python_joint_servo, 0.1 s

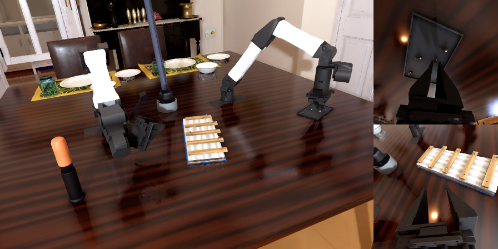R joints 2 28 106 75 35 58, 326 -129 98, -31 81 -50, 94 34 -3, 45. L joints -34 36 79 65 92 -94, 386 577 26, -2 3 -100, 87 50 0, 13. Camera 1188 -324 542, -84 29 -46, 36 93 -7
right.servo_j([0.038, 0.490, 1.854, 1.305, 0.606, 1.005])
right.gripper.move(0.045)
left.servo_j([-0.586, 0.626, 1.385, 1.132, 1.610, -1.637])
left.gripper.move(0.013)

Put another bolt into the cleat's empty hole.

left.servo_j([-0.542, 0.625, 1.378, 1.141, 1.725, -1.594])
